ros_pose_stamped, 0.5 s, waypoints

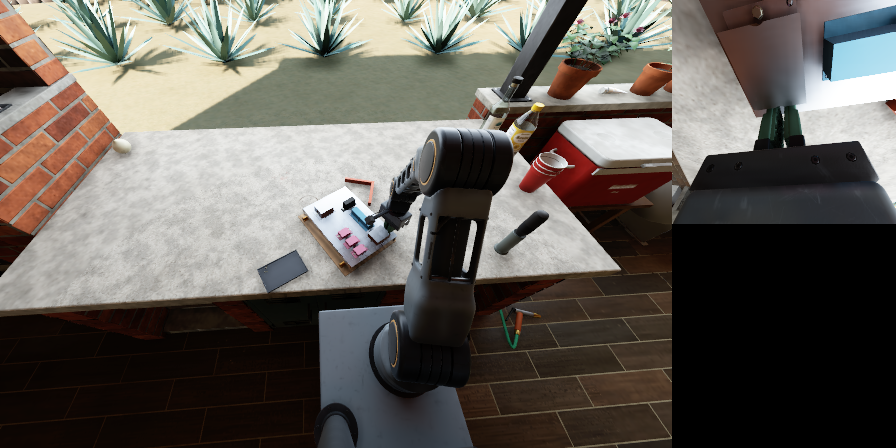R 464 -65 52, -2 3 -100, 85 53 0, 6. Base. Head -4 54. Camera 13 161 716, 59 -4 -81, -7 -100 0
pose: {position: {x: 0.4644, y: -0.0647, z: 0.0516}, orientation: {x: -0.487, y: -0.873, z: -0.007, w: 0.016}}
gripper: {position: 0.0060}
base: {forward: 0.0000, left: 0.0000, turn_left: 0.000}
head: {pan: -0.069, tilt: 0.943}

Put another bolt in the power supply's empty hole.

pose: {position: {x: 0.4643, y: -0.0646, z: 0.0515}, orientation: {x: -0.487, y: -0.873, z: -0.007, w: 0.016}}
gripper: {position: 0.0210}
head: {pan: -0.071, tilt: 0.943}
